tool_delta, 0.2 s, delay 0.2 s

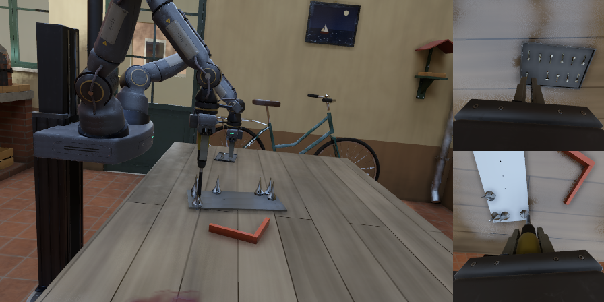R -48 242 952, -1 100 0, 15 0 -99, 35. L 56 377 1544, -1 100 0, 13 0 99, 8. Base. Camera 415, 2 23 97, 100 -9 0

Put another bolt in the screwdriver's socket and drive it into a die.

R499499509500500500466 L496499513500499499501
